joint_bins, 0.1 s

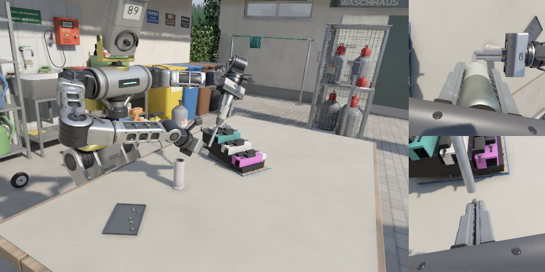R joints 73 37 -88 101 -87 30 -21, 474 31 119, 21 80 -56, 97 -26 -1, 2. L joints 89 39 -67 85 -74 88 22, 503 114 270, 4 -50 -86, -45 -78 44, 34. Torso joints 350. Base. Camera 963 -850 526, -46 83 -32, 86 51 7

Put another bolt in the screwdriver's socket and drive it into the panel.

128 128 128 128 128 128 128 0 127 128 128 129 127 127 129 55 128 128 128 128
